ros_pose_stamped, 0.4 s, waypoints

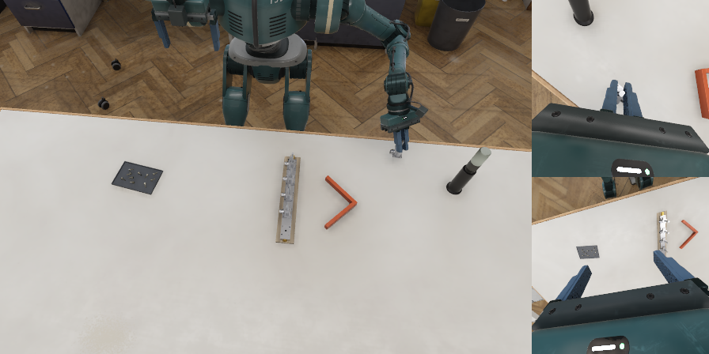R 402 -110 483, -1 0 -100, 0 100 0, 110. L 350 493 78, 50 28 -82, 48 -88 0, 12. Base. Camera 1078 169 1035, -51 -9 -86, -12 99 -3
right_pose: {position: {x: 0.4020, y: -0.1099, z: 0.4826}, orientation: {x: 0.001, y: -1.000, z: 0.000, w: 0.004}}
right_gripper: {position: 0.1100}
left_pose: {position: {x: 0.3495, y: 0.4931, z: 0.0778}, orientation: {x: -0.924, y: -0.237, z: -0.289, w: 0.076}}
left_gripper: {position: 0.0115}
base: {forward: 0.0000, left: 0.0000, turn_left: 0.000}

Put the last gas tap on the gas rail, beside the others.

right_pose: {position: {x: 0.4019, y: -0.1098, z: 0.4831}, orientation: {x: 0.001, y: -1.000, z: 0.000, w: 0.004}}
left_pose: {position: {x: 0.3618, y: 0.4796, z: 0.0986}, orientation: {x: -0.924, y: -0.238, z: -0.289, w: 0.076}}
left_gripper: {position: 0.0003}
